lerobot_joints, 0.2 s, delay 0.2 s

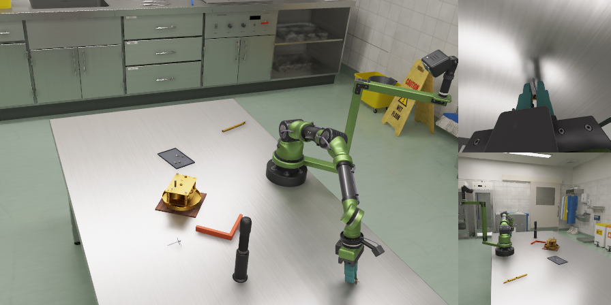R joints -42 65 -23 51 12 72 99, 508 348 19, 6 18 -98, -98 19 -2, 11. Camera 1715 333 1079, -82 -28 -50, -36 93 7
{"j1.pos": -41.8, "j2.pos": 64.7, "j3.pos": -23.2, "j4.pos": 50.9, "j5.pos": 11.9, "j6.pos": 72.3, "j7.pos": 99.5, "grip.pos": 12}

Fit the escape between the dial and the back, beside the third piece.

{"j1.pos": -41.9, "j2.pos": 64.7, "j3.pos": -23.1, "j4.pos": 51.2, "j5.pos": 12.1, "j6.pos": 71.8, "j7.pos": 99.6, "grip.pos": 12}
